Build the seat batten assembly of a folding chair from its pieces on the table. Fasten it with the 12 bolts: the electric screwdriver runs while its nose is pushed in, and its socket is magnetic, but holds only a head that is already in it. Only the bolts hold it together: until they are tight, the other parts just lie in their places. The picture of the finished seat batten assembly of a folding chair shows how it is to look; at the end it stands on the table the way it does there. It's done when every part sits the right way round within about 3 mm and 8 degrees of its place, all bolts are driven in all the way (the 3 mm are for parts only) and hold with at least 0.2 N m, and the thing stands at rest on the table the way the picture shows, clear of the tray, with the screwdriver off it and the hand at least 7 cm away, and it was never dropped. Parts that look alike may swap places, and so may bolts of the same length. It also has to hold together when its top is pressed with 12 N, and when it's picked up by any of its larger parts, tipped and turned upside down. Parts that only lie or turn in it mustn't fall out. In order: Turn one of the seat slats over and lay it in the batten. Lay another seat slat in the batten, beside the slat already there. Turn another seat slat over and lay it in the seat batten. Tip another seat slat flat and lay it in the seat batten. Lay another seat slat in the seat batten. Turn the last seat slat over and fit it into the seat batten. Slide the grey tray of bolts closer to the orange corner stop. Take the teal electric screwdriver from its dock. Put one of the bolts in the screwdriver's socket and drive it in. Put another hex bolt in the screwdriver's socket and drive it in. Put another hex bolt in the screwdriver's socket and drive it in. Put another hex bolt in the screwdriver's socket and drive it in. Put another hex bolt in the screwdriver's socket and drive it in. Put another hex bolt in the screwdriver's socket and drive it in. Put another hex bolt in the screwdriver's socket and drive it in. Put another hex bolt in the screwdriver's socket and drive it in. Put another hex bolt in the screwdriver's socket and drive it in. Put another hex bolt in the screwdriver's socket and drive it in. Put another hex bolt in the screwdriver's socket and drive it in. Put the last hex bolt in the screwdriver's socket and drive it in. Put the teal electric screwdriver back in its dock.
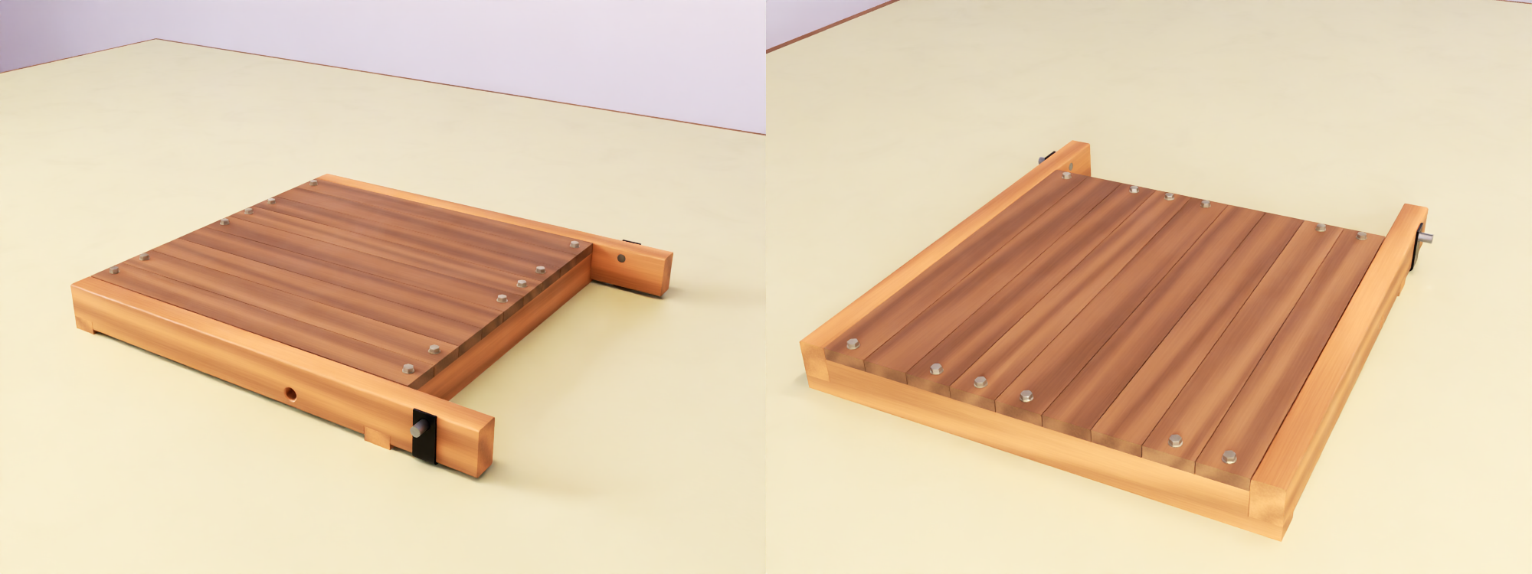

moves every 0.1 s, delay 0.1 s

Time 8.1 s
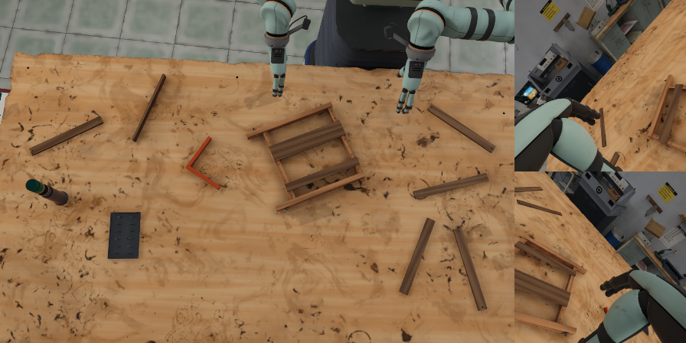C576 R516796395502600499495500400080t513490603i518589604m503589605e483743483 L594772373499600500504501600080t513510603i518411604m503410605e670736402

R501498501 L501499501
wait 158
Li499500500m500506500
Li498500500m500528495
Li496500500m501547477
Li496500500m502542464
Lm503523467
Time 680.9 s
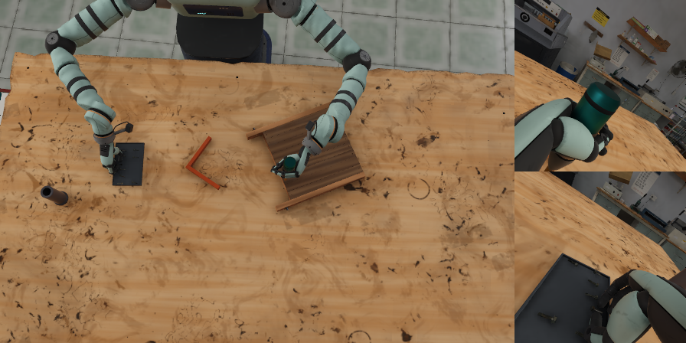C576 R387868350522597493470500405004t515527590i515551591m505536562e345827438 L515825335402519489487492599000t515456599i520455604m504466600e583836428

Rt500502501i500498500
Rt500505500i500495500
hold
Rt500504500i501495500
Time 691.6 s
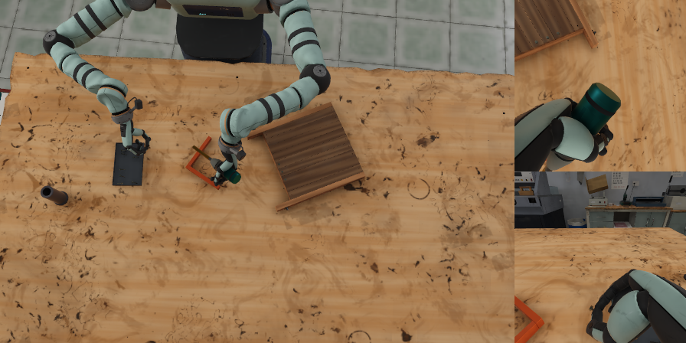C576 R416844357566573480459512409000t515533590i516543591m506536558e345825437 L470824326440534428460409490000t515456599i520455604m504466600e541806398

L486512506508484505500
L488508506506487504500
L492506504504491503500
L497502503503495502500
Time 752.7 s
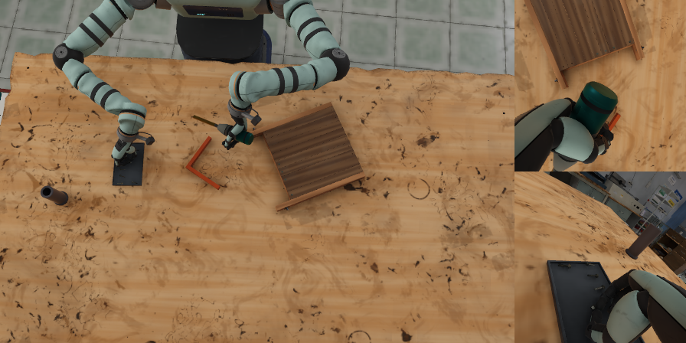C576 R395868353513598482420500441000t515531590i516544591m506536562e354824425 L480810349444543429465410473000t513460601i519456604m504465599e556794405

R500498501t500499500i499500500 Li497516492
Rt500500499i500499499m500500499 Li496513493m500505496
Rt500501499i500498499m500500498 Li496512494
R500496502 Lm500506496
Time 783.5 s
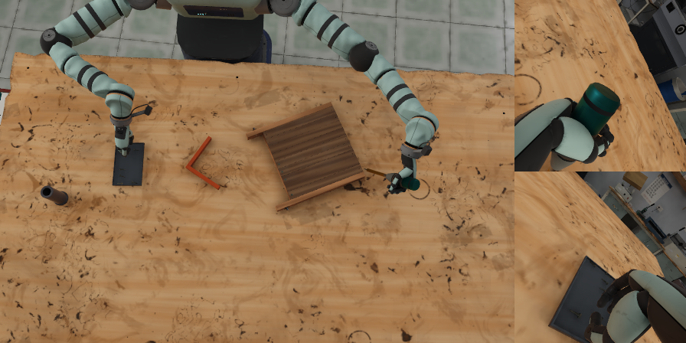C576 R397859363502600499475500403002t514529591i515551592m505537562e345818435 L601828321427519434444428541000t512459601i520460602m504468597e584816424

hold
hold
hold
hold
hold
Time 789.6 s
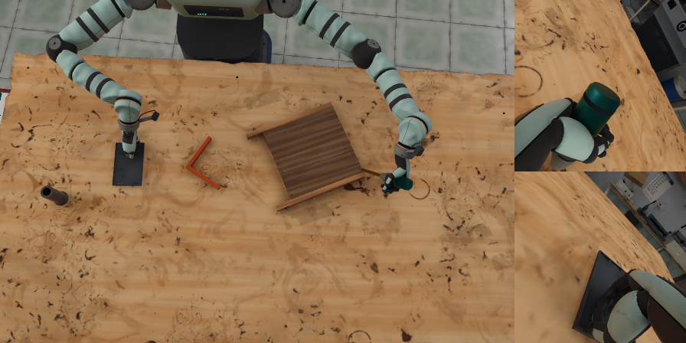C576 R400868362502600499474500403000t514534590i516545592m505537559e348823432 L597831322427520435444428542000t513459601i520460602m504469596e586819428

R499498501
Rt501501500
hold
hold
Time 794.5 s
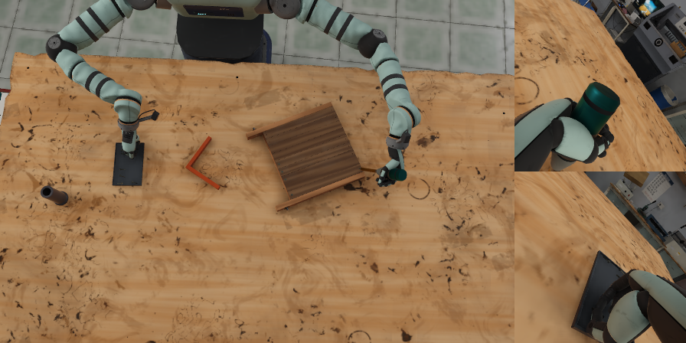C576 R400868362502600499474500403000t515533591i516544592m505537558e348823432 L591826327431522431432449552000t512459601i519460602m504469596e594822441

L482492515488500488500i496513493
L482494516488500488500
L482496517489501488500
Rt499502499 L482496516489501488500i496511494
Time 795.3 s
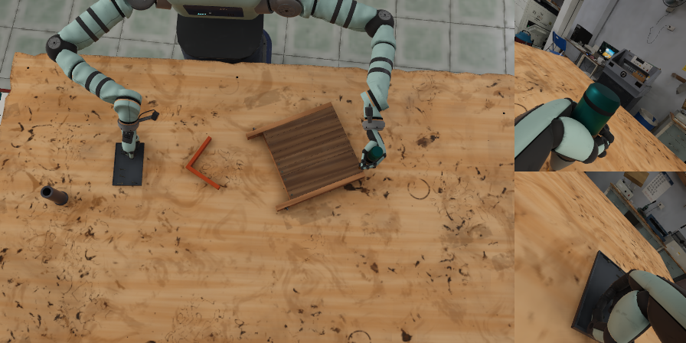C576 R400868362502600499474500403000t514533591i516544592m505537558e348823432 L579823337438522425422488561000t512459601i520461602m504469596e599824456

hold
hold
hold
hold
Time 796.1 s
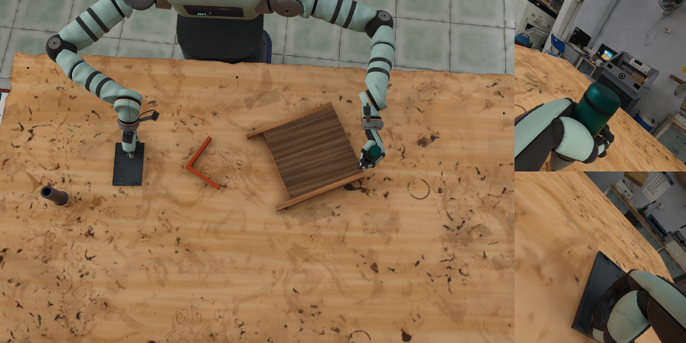C576 R400868362502600499474500403000t514533591i516544592m505537558e348823432 L579824337438522425422489562000t513459601i520460602m504469596e599824457

hold
hold
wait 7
Li496511494
hold
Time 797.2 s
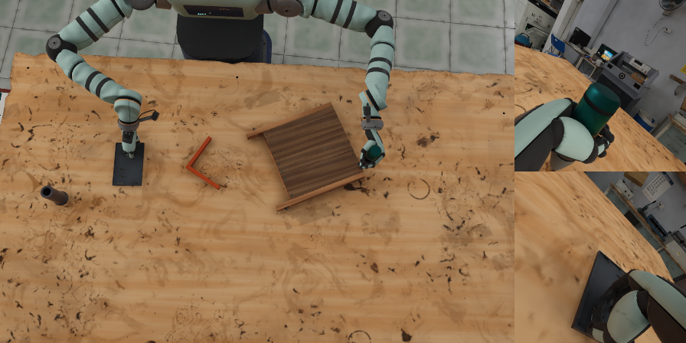C576 R400868362502600499474500403000t515533591i516544592m505537558e348823432 L579824337438522425422489562000t512459601i520460602m504469596e599824457

Li496512493
Li497514492m500502498
hold
Li497512493
hold
hold
Lm500502499
Li497511494
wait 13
Li497511495
hold
R500498501 L498498502i497511494
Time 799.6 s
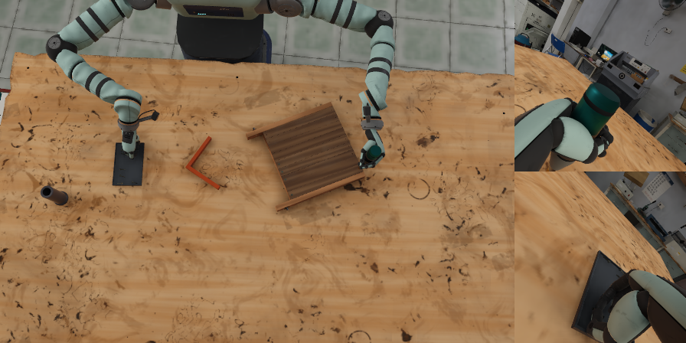C576 R400868362502600499474500403000t515533591i516544592m505537558e348823432 L579824337438522425422489562000t512459601i519460603m504469596e599824457

R500495501 L498500502i497513493
R499493500500502500500 L499502502
R499493498500505500500 L499504501
R500494495500508500500 L500505501
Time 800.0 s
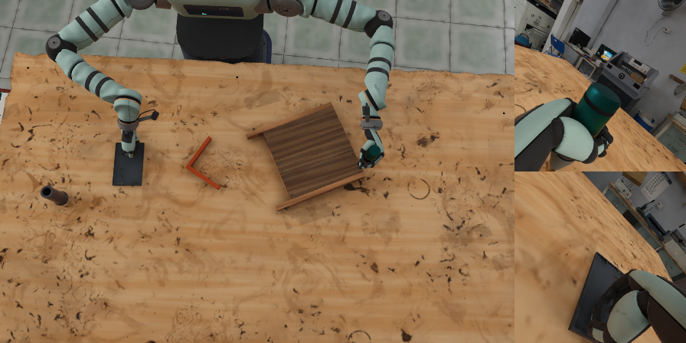C576 R400866362502600499470500404000t515533591i516544592m505537558e349822431 L579824338438522425422490562000t512459601i518460602m504469596e599825456

R499496492500513500500
R499498490500517500500
R499498489499518500500 Lm500501499
R500498489499518500500 L501503501
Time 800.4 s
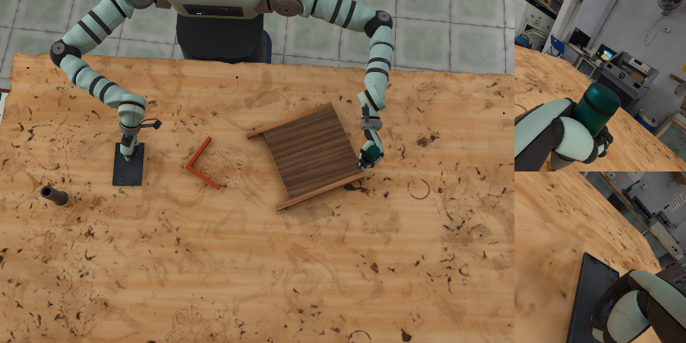C576 R399865357502600499449500414000t515533591i516544592m505537558e354822425 L579825338438523425422490562000t512459601i518460602m504469596e599825456

R500498489500518501500
R500498489500518501500 Lt506489495
R500498489500518500500
R499498489500518500500 L500502501m500501500
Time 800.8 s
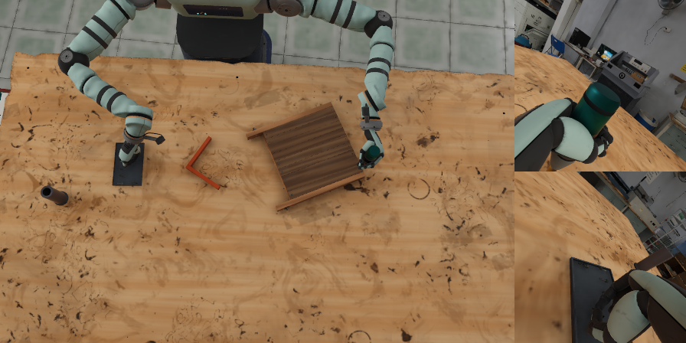C576 R400865352502600499427500432000t515533591i516544592m505537558e361822418 L579825338438523425422490562000t512459600i518460602m504468596e599825457

R499498490499517501500 L500503501
R500499491499515501500
R501503494500510500500
R500505498500505500500
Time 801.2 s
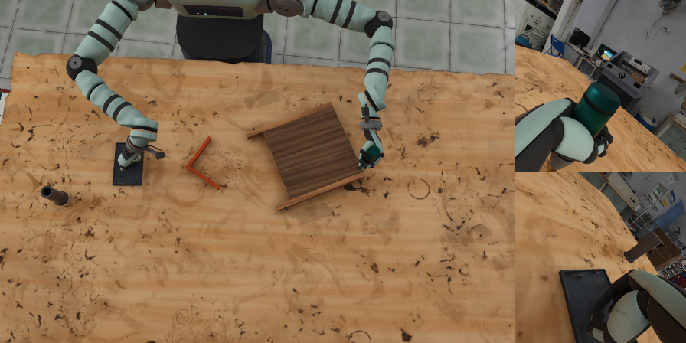C576 R400866348501600499414500449000t515533591i516544592m505537558e368821414 L579825338438523425422490562000t512459600i518460602m504468597e599825457

R499504500
R500503501t500501499 L500502501
Rt500501500i500499500
Rt500499500i500501500
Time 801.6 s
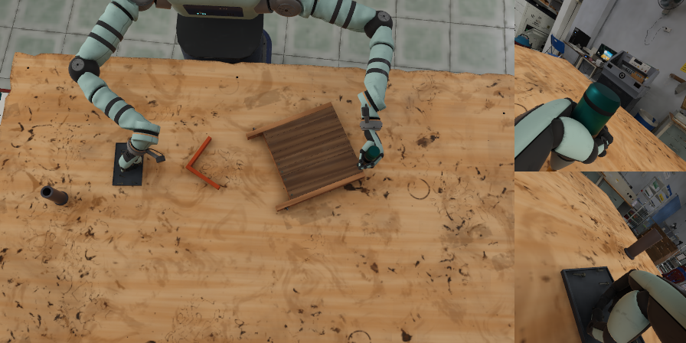C576 R399868348500600498413500451000t515533591i516544591m505537558e368822413 L579825338438523425422490562000t512459600i518460602m504468597e599825456

Rt500498500i500502500 L500503501
Rt500497500i500503500
Rt500497500i499503500
Rt500494500i499507500m500500502
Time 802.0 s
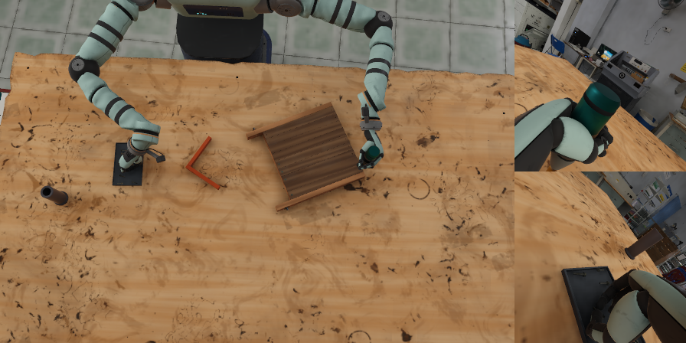C576 R399868348501600499413500451000t515530591i515547591m505537559e368822413 L579826338438523425422490562000t512459600i518460602m504468597e599826457

hold
Rt500497500
Ri500501500m500500502
R500497500
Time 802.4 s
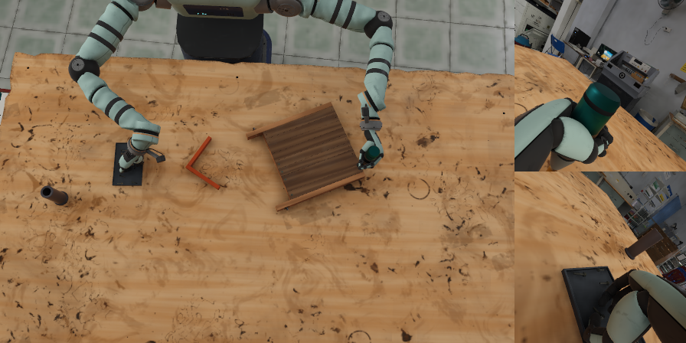C576 R399868348501600499413500451005t515526591i515553591m505537561e368822413 L579826338438523425422490562000t512459600i518460602m504468597e599826457

R500495501
R500492501500499500500 L500502502
R499489500500497500500 L500503502
R498487500500494500500t500499500i500501500m500500501 L500503501t505489496i497512494
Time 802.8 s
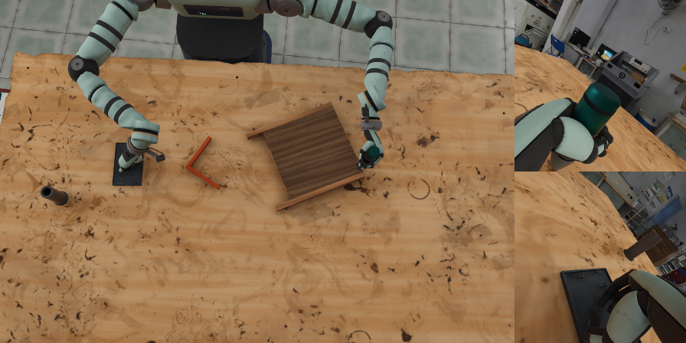C576 R399865348501600499415500448005t515526591i515553591m506536562e368821414 L579826338438523425422490562000t512459600i518460602m504468597e599826457

R499488500500491500500
R500490500500488500500 L500503501i497511494
R500492500500484500500 Li497508496
R500493500500482500500 L501503501
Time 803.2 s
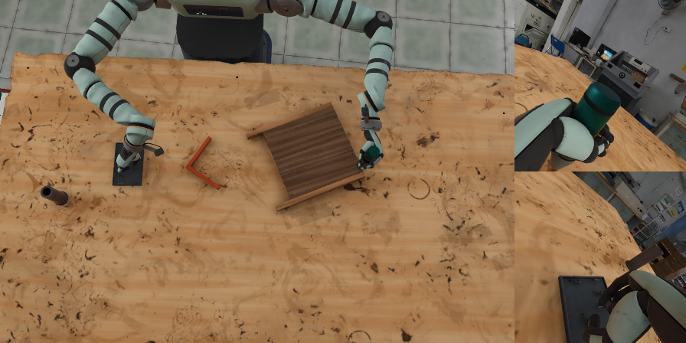C576 R399861347501600499425500433007t515526590i515553591m506536563e364820416 L579826338438523425422490562000t512459601i519460603m504468597e599826457

R500494500500482500500 Li497511494
R500494500500482499500 Li497514493
R500494500500482499500
R499494500500482500500 L500503501i497513493
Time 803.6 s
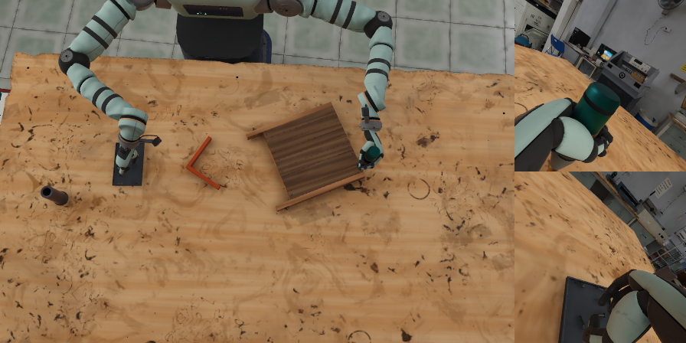C576 R399859347502600499447500415007t515526590i515553591m506536563e359821420 L579826338438523425422490562000t512459601i519460603m504468597e599826457

R500495501500482500500 Lt505489495i497510495
R500495501500482499500 L500503501
R500494500500482499500 Li497506497
R500494500500482500500 Lt503490496i496504499m500502499
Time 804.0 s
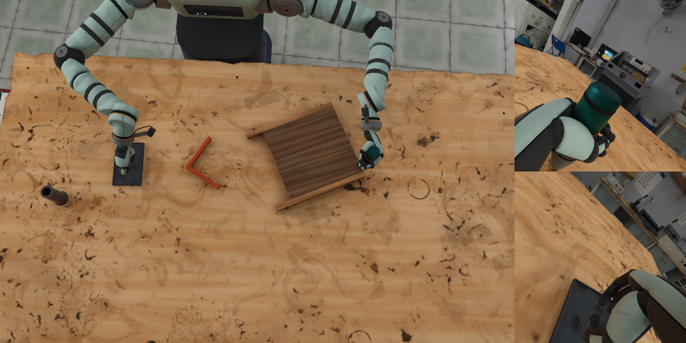C576 R399857347502600499473500404007t515526590i515553591m506536563e355822424 L579826338438523425422489561000t514458600i522460602m504468597e599826457

R500495500500482500500 Li496506497
R500495500500482500500 L501503501i496511495
R500496499500481500500 Li496513493
R500497499500481499500 Li496513493
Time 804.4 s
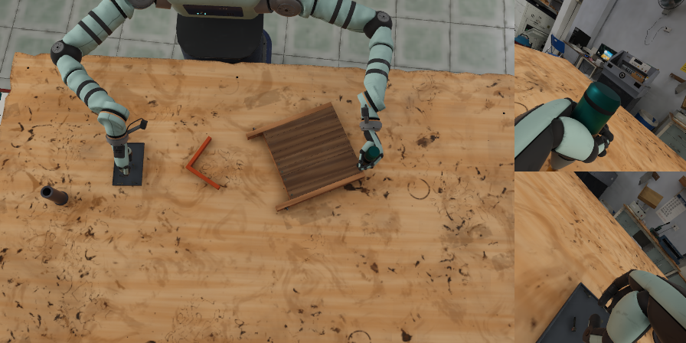C576 R399855346502600500501500400007t515526590i515553591m506536563e352822427 L579826338438523425422490562000t512458600i518458603m504468597e599826457

R500497498500482498500 L501504501i497515492
R500498497501482498500
R500499498502482498500 Li497512494
R500500499502483498500 Li497511495
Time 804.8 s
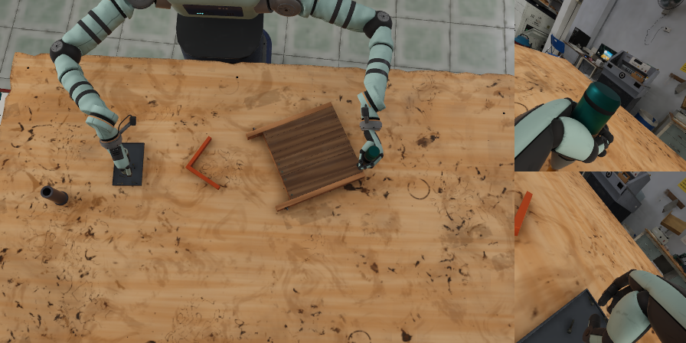C576 R398855345505600502529501404007t515526590i515553591m506536563e352823427 L579826338438523425422490562000t512458600i519460602m504468597e599826457

R500501499502482498500 Li497512494
R500501499502482498500 Li497514493
R500501499502482498500 Li497514492
R500501499502482497500 Li497513493
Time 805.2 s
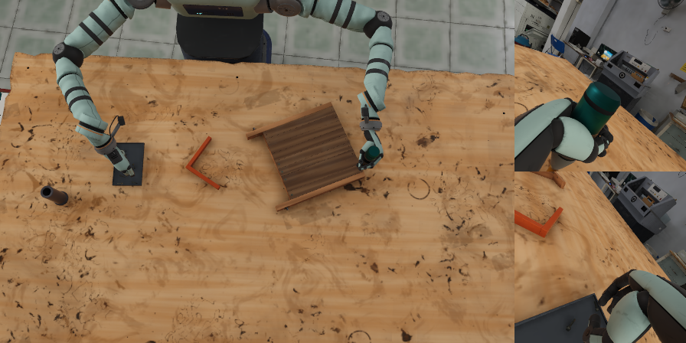C576 R398856344507600507554502416007t515526590i515553591m506536563e354825426 L579826338438523425422490562000t512458600i519459603m504468597e599826457

R500502500503482497500 Li497512494
R501502500503482498500
R501501499502482498500 Li497512494
R500501499502483498500 Li497514493
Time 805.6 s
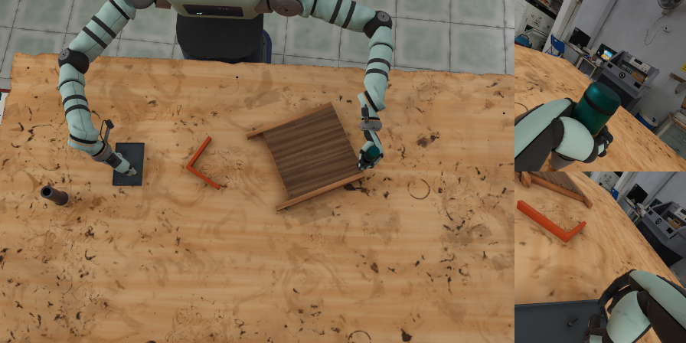C576 R398857344509599513575502434007t515526590i515553591m506536563e359827421 L579826338438523425422490562000t512458600i519459603m504468597e599826457

R500501499502483498500 Li497513493
R500501499502482498500 Li497511494
R500501499503482498500
R501501500502484498500 Li497512494
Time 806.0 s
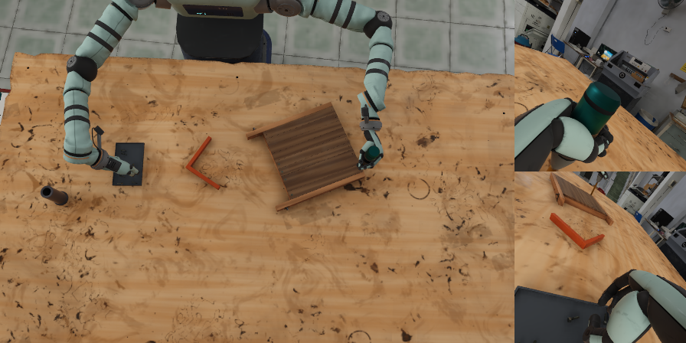C576 R398858343508598518591500458007t515526590i515553591m506536563e367826415 L579826338438523425422490562000t512458600i519459603m504468597e599826457

R501501500501486499500 Li497513493
R501500500501489499500
R501499501501493499500
R501499501501496500500 Li497511495
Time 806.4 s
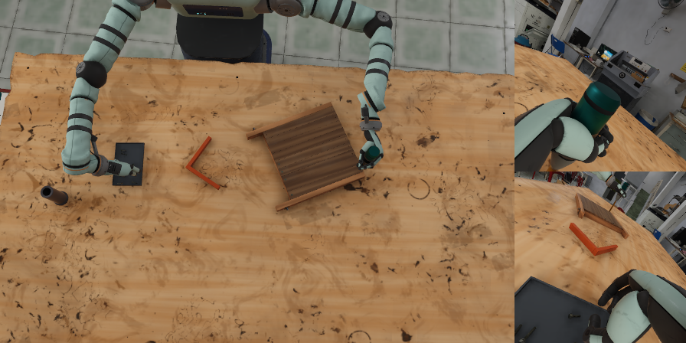C576 R399859343508597521596498474007t515526590i515553591m506536563e374824410 L579826338438523425422490562000t512458600i519460602m504468597e599826457

hold
Li497511494
Lt504490496i497513493
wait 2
Li497513493
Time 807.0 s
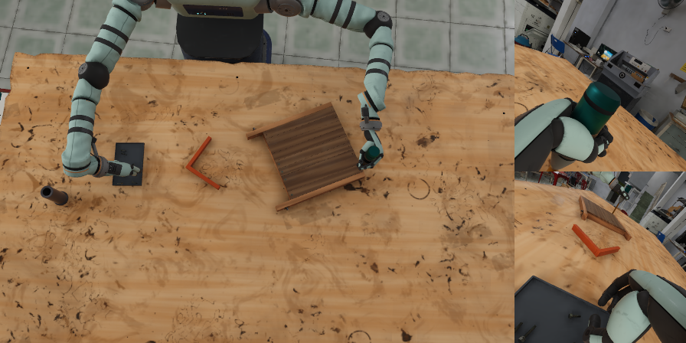C576 R399859342507597522597499475007t515526590i515553591m506536563e376823409 L579826338438523425422490562000t513458600i520460602m504468597e599826457

hold
hold
Li497510495
hold
hold
Li497513493
hold
hold
Li497511495
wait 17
Lt503490496
hold
hold
hold
hold
hold
hold
hold
Li496512494
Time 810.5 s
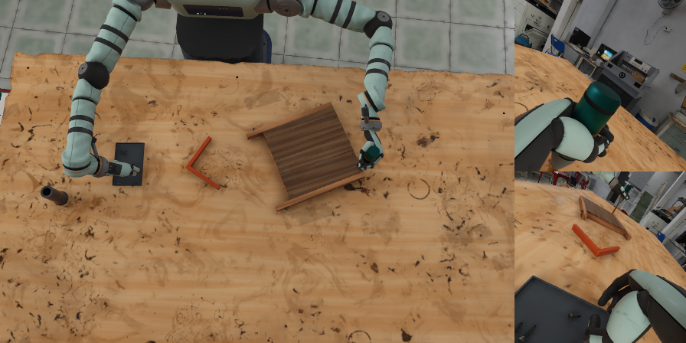C576 R399859342507597522597499475007t515526590i515553591m506536563e376823409 L579826338438523425422490562000t513458600i521459603m504468597e599826457

hold
Li496511494
Li496509495m500502498
R500502504500498500500t500501500i500499500 L501502500i496508496
R501508508500495500500t500502499i500498499m500500498 L501499499501500501500i496511494
R502513510500494500500m500500497 L501498496504500502500i497515491
R502514510500494500500i500499500 L503500490509499504500i497514492m500502499
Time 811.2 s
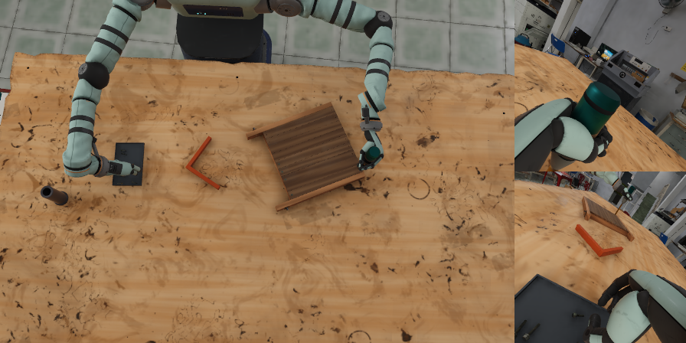C576 R399862344506597522598499480005t515527590i515552591m506536561e374826410 L579826337438524426422488562000t512458600i519459602m504468596e599823455

R502513508500495500500m500500498 L505501484514499505500i497510495
R501510504m500500498 L507503482517500505500
R498507502t500499501m500500503 L507505482518500505500i497512494
R495503502 L505507482518500505500t505490496i498515492
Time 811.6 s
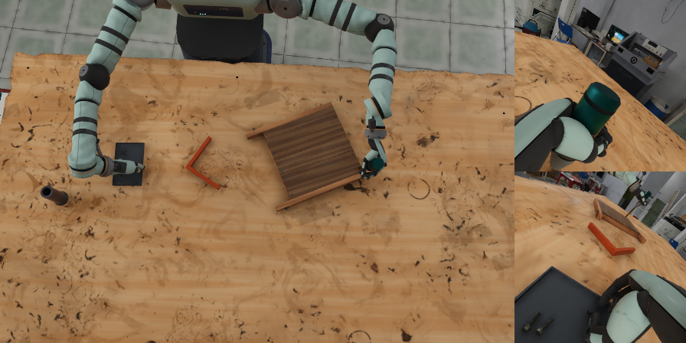C576 R399868346504597522599499485004t515528590i515552591m506537559e374829411 L581827329436535432423470556000t511458600i517460602m504468596e596817444

R494499503 L504508482518500505500i498514493
R495497503 L504509483518499505500i497511495
R496492502 L503508486516499504500i498510495
R498485500 L501504490512500502500
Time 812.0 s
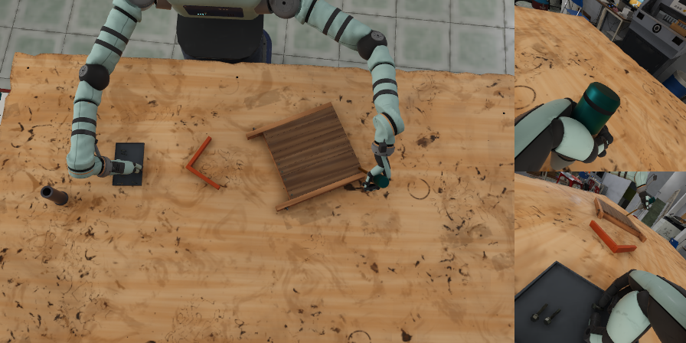C576 R397868346504597522599499485005t515527590i515552591m506536562e373828411 L584832321433547443426449545000t512458600i519460603m504469596e587816428

R499481497 L499497495507500501500
R499481495 L497489500503499501500i498514492
R499484496 L489485506502497502500i498514492
R500491500 L475484514503494504500
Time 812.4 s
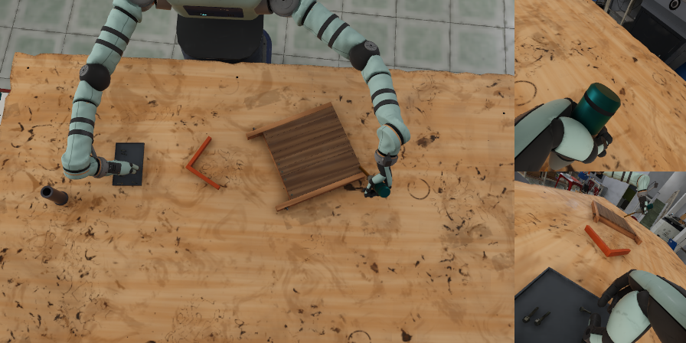C576 R397860343504597522599499485005t515527590i515552591m506536562e378821408 L583831319431550447428443540000t511458600i518460602m504469596e584813425

L463482521504492506500i498511494
L455481524505491507500i497510495
L453482525506491508500
L454483524506491509500i497510495
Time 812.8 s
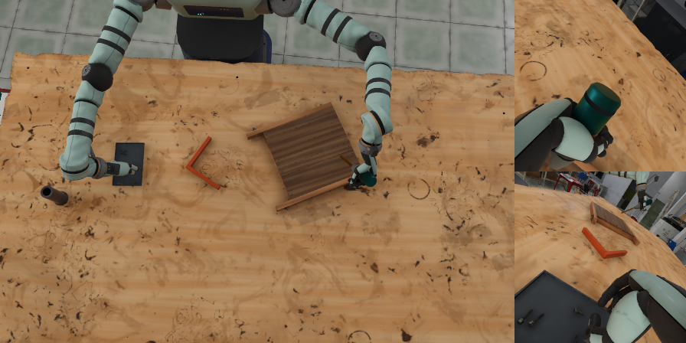C576 R397859343504597522599499485005t515527590i515552591m506536562e379821408 L567824327434547441429434527000t512458600i520461602m504469596e589809431

L454483523506491509500i497506497
R500499503 L452483523506491509500
L451483523506491509500i497509496
L451483524506491509500i496510495
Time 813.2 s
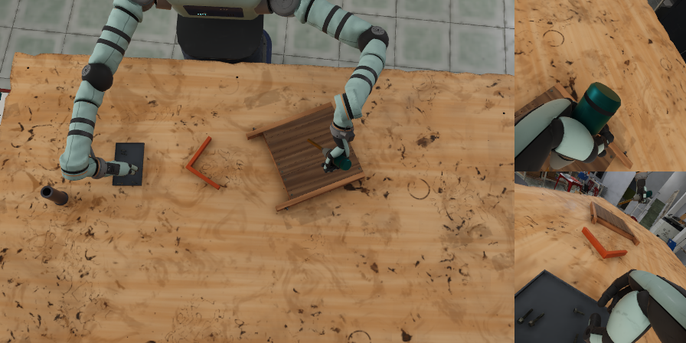C576 R397859343504597522599499485005t515527590i515552591m506536562e379821407 L546817337437543435436424511000t513458600i520459602m504468596e588806430

L452482524506491509500
L452481523506491509500i496506497
L451482524506491509500i496504499e481498476
L451483526506491509500i496507497
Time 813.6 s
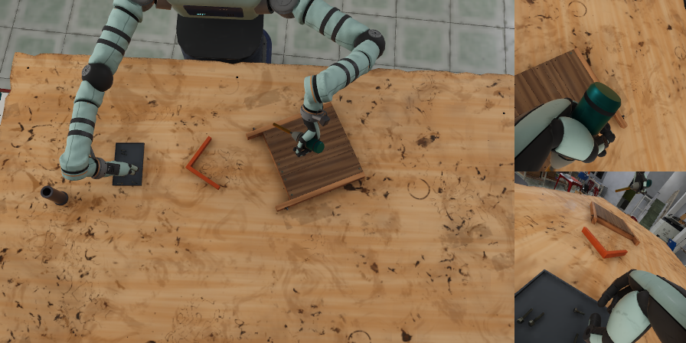C576 R397859343504597522599499485005t515527590i515552591m506536562e379821408 L526810347442541429447415495000t513458600i520459602m504468596e582804423

L451483526506491509500t503492497i496513494
L452483526506491509500i496514493
L452483526506491509500t503491497i496512494
L452483526506491509500i497510495
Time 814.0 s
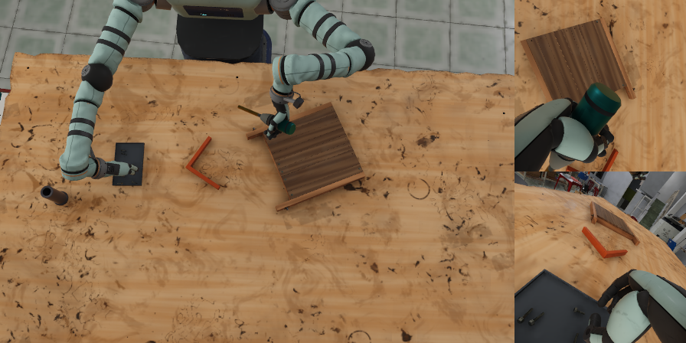C576 R396860343504597522599499485005t515527590i515552591m506536562e379821408 L505804358447539424461410481000t512458600i519460603m504468596e572800414

L457484524506491508500t504490496
L467488519504493506500
L479492512503496504500i497515492
L491495506i498515491
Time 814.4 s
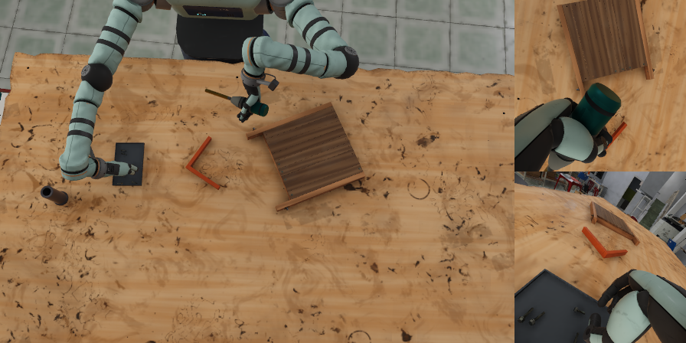C576 R396860343504597522599499485005t515527590i515552591m506536562e379821408 L489799366453539421473408471000t511458600i517459603m504469596e561796407

Li498513493m500501500
Li498509495
Li498509495m500502499
L500498501i498513493
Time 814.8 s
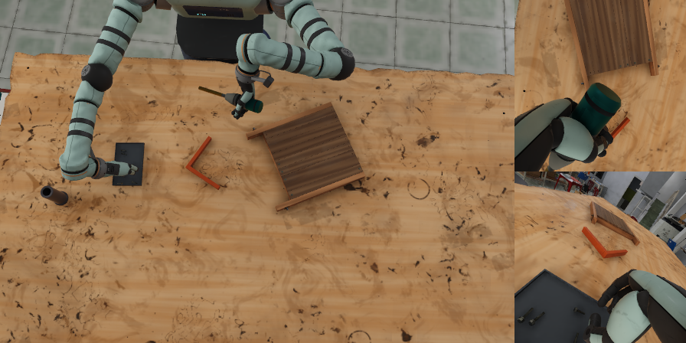C576 R396860343504597522599499485005t515527590i515552591m506536562e379821408 L487798367453539421474408470000t511458600i517460602m504468597e560795407

Li498515492
Li498513493
Li498511494
Li498508496
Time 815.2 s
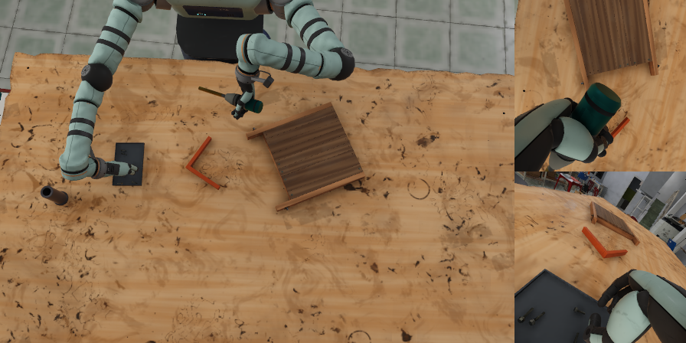C576 R396860343504597522599499485005t515527590i515552591m506536562e379821408 L487798367453539421474408470000t512458600i519461602m504468597e560795407

Li497510495
Li498513493
Li498512494
Li497509496
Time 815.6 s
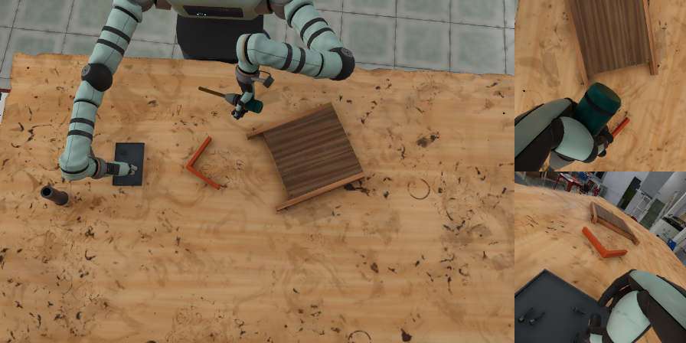C576 R396860343504597522599499485005t515527590i515552591m506536562e379821408 L487798367453539421474408470000t512458600i519461602m504468597e560795407

Li497510495
Li497510495
Li497506497
Li497505498
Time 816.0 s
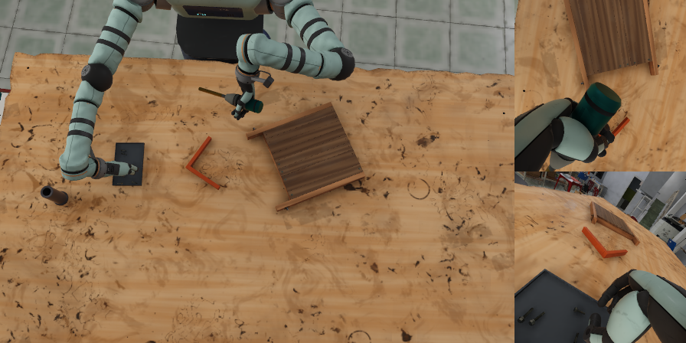C576 R396860343504597522599499485005t515527590i515552591m506536562e379821408 L487798367453539421474408470000t513458600i520460602m504468597e560795407

Li497508496
Lt503491497i497511495
Li496510496
hold
Lt504490496i498511494
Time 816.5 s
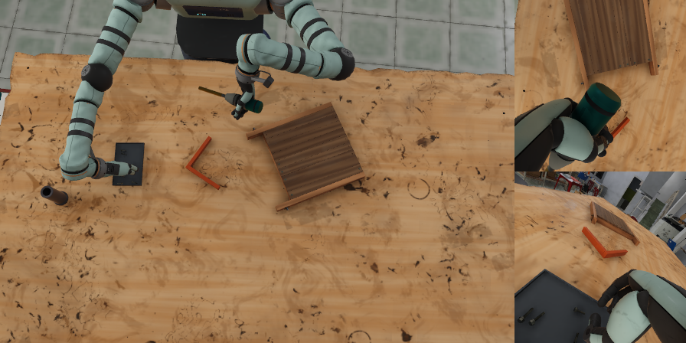C576 R396860343504597522599499485005t515527590i515552591m506536562e379821408 L487798367453539421474408470000t512458600i519459603m504468597e560795407

Li497510495
Li497510495
Li497513493
Li497510495
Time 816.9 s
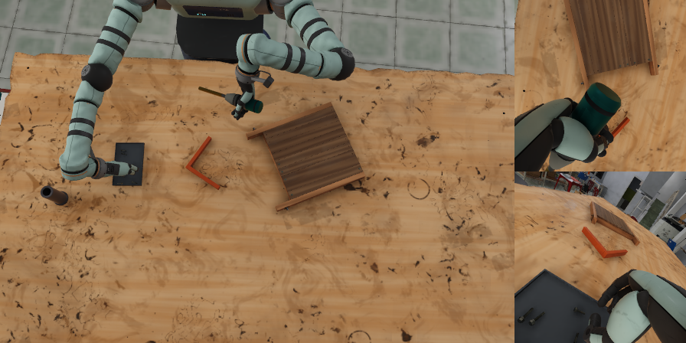C576 R396860343504597522599499485005t515527590i515552591m506536562e379821408 L487798367453539421474408470000t513458600i520460603m504468597e560795407

Lt503491496i497507497
hold
Li497509496
Li496510495
Li496508496
Lt502491497i496504498
Li496506498
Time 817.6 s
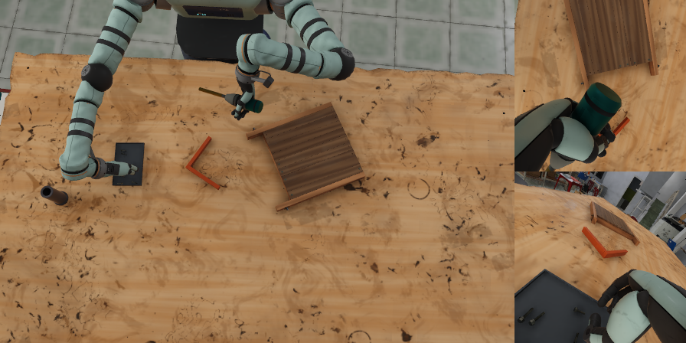C576 R396860343504597522599499485005t515527590i515552591m506536562e379821408 L487798367453539421474408470000t513458600i521460602m504468597e560795407

Li496509496
Li496512494
Li496514492
Lt504491496
Rt500501500 Li497512494
R502502506500501500500t500502499i500499500m500500499
